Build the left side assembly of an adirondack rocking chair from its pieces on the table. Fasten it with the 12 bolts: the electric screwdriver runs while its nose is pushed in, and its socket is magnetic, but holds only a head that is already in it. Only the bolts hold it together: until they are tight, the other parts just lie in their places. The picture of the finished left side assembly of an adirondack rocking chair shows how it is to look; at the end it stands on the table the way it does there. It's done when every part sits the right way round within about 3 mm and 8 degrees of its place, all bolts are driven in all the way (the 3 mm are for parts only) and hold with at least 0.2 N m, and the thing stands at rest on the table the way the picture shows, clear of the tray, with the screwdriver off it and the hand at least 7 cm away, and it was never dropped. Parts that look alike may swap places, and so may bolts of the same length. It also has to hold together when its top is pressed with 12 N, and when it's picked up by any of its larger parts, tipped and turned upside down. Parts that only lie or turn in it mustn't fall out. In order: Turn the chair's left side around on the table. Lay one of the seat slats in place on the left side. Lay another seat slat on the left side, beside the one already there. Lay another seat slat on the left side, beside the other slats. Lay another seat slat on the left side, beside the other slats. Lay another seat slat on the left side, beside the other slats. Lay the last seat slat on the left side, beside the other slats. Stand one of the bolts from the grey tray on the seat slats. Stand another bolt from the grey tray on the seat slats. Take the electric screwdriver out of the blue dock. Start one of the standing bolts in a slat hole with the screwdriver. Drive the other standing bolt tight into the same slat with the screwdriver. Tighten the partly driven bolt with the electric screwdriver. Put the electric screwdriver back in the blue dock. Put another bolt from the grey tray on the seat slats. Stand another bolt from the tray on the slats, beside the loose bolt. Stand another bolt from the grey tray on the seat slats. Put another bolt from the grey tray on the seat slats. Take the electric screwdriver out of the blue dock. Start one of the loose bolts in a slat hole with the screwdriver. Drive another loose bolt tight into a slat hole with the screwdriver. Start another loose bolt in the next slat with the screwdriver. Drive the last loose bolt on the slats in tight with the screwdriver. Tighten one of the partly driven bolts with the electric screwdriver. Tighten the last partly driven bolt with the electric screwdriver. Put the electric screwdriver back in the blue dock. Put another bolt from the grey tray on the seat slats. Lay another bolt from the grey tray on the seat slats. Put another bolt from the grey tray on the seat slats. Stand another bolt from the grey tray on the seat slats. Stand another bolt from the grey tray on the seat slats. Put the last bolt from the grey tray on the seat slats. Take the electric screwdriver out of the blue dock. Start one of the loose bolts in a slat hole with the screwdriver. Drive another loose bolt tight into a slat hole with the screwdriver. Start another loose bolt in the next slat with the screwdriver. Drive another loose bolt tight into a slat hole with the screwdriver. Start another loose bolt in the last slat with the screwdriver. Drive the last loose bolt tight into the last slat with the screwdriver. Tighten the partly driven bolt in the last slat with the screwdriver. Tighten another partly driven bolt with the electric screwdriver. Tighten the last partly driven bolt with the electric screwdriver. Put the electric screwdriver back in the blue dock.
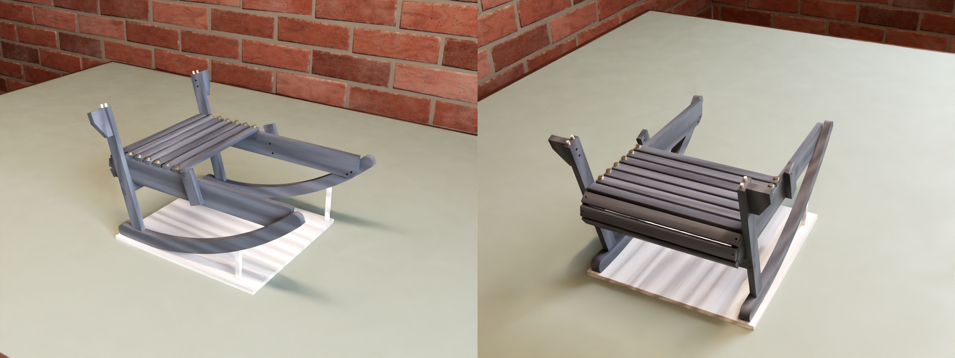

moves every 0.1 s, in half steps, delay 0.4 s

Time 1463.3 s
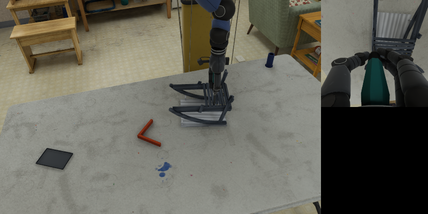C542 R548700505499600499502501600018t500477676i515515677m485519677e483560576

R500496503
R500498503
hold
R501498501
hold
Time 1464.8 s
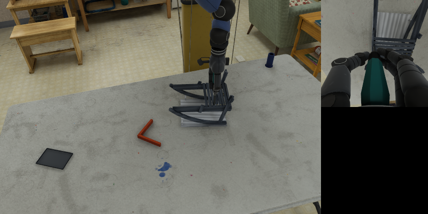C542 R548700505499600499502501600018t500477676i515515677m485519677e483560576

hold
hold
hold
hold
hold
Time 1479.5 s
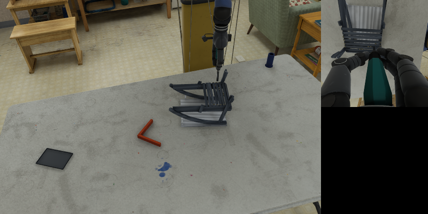C542 R557693542500600497502503600018t500477676i515515678m485519677e466562581

hold
hold
R502494504
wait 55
Rm500480491
hold
hold
hold
hold
hold
R500498503
R500504503
R497510503501500501500
R494518503
R494522503501500501500
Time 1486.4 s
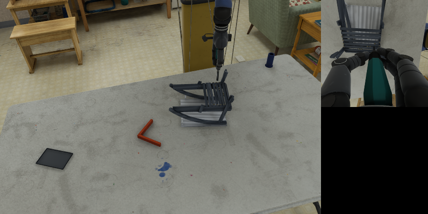C542 R557693543500600499502501600018t500477676i515515678m485519677e467562581

R496520504
R499514504501500499500
R500508503
R502502504500500500500
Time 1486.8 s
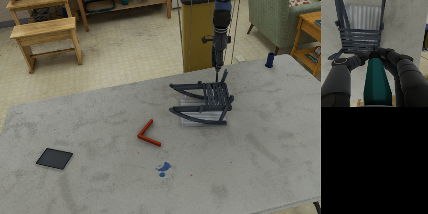C542 R556695543499600500502500600018t500477676i515515678m485519677e467563580

R503500503
R503502503
R503504503
hold
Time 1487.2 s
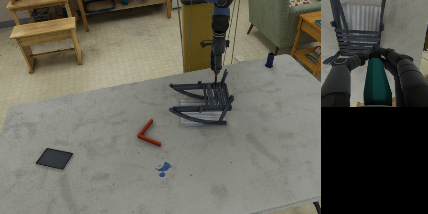C542 R555701543499600501502499600018t500477676i515515678m485519677e467566580

R500504503
hold
hold
R503502503
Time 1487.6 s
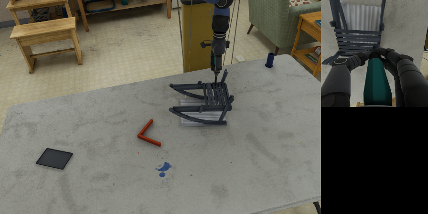C542 R555701543499600501502499600018t500477676i515515677m485519677e468567580

hold
hold
hold
hold
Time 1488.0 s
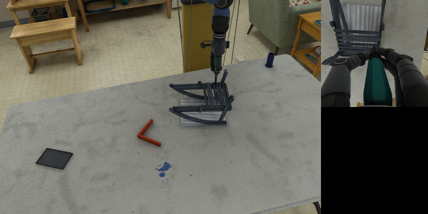C542 R555702543499600501502499600018t500477676i515515677m485519677e467567580

hold
hold
hold
hold
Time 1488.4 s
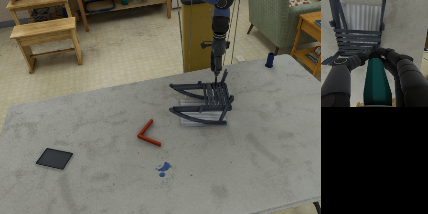C542 R555702543499600501502499600018t500477676i515515677m485519677e468567580

hold
hold
hold
hold
hold
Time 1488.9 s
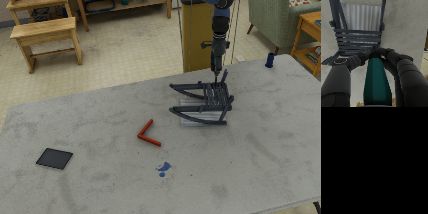C542 R555702543499600501502499600018t500477676i515515677m485519677e468567580

hold
R502498504
R502494504
R502490504
R502486504e503492500
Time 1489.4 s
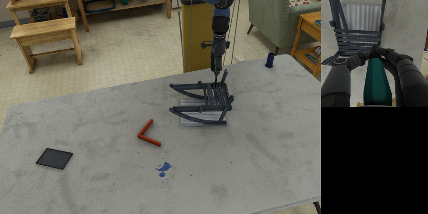C542 R555702543499600501502499600018t500477676i515515677m485519677e468567580

R501480501
R501478501
R499480507
R497474506
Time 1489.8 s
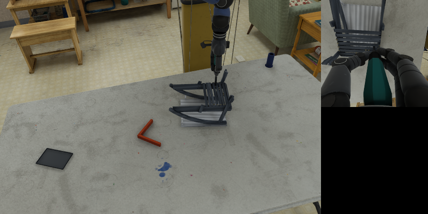C542 R555701543499600501502499600018t500477676i515515677m485519677e467567580

R492476509
R486478515
R481482520
R481486523
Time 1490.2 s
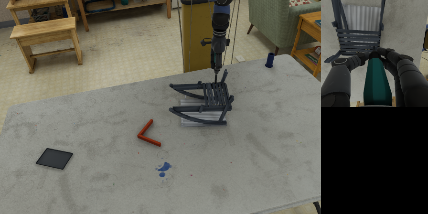C542 R555698543499600501502499600018t500477676i515515677m485519677e467564580

R482488519
R485490516
R490494513
hold
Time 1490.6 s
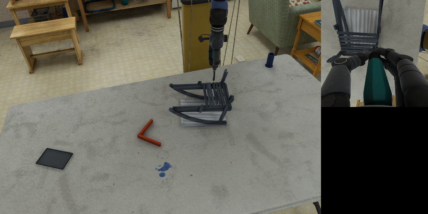C542 R552694546499600501502499600018t500477676i515515677m485519677e463562582

hold
hold
hold
R500494503
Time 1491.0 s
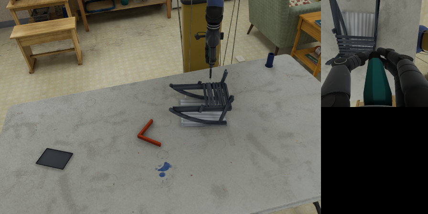C542 R548693549499600501502499600018t500477676i515515677m485519677e458562584

hold
hold
hold
hold
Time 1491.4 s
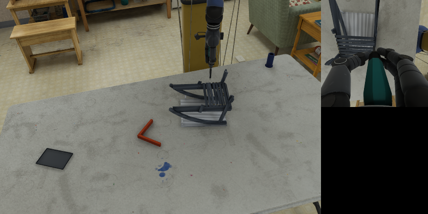C542 R548693549499600501502499600018t500477676i515515677m485519677e458562584

hold
hold
hold
hold
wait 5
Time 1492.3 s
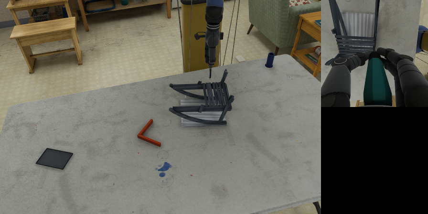C542 R548693549499600501502499600018t500477676i515515677m485519677e458562584

hold
hold
hold
Rt500520493
hold
hold
Rt500520492
Rm500481492
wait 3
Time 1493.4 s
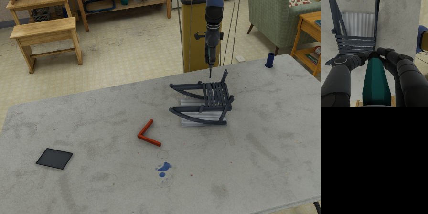C542 R548693549499600501502499600018t500477676i515515677m485519677e458562584

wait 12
R502498504
R502504504
R501510501
R500514500
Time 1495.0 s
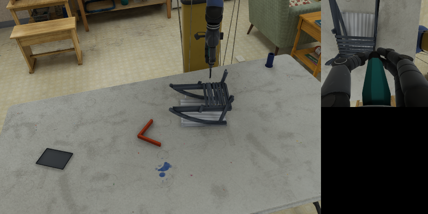C542 R548693549499600501502499600018t500477676i515515677m485519677e458562584

R499514501
R500510503
R500504503
hold
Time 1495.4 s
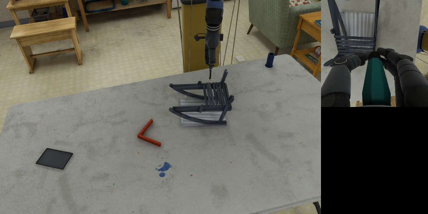C542 R548695549499600501502499600018t500477676i515515677m485519677e459563584

R502498504
hold
hold
hold
